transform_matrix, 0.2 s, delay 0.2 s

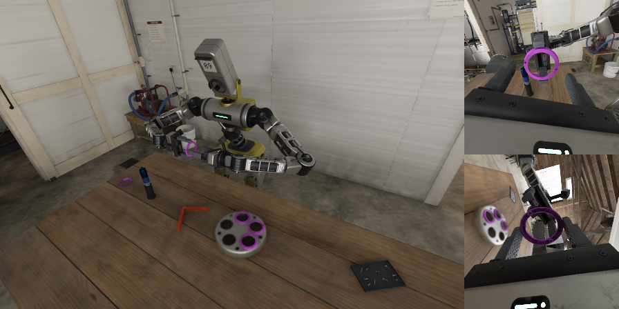R 370 -10 314, 0 100 0, 0 0 100, 73. L 370 43 315, 0 -100 0, -94 0 -34, 89. Base. Camera 1023 673 854, -69 -48 -54, -53 85 -7
right matrix: -1.000 -0.004 -0.001 0.370 -0.001 -0.002 1.000 -0.010 -0.004 1.000 0.002 0.314; gripper: 0.073
left matrix: -0.343 -0.939 0.000 0.370 0.001 0.000 -1.000 0.043 0.939 -0.343 0.001 0.315; gripper: 0.089
base: 0.000 0.000 0.000

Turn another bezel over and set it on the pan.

right matrix: -1.000 -0.004 -0.001 0.370 -0.001 -0.003 1.000 -0.010 -0.004 1.000 0.003 0.314; gripper: 0.069
left matrix: -0.358 -0.934 0.007 0.370 0.005 -0.009 -1.000 0.014 0.934 -0.358 0.008 0.315; gripper: 0.081
